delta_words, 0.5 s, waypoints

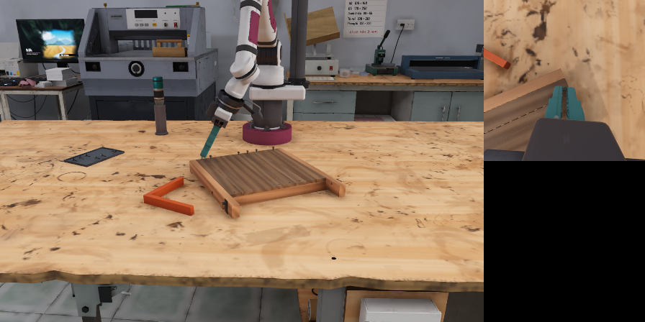R -101 328 1027, -44 89 11, 10 -7 99, 6. Camera 384, 0 33 94, 100 1 0

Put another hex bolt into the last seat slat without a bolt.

R left 3 down 4 close 3
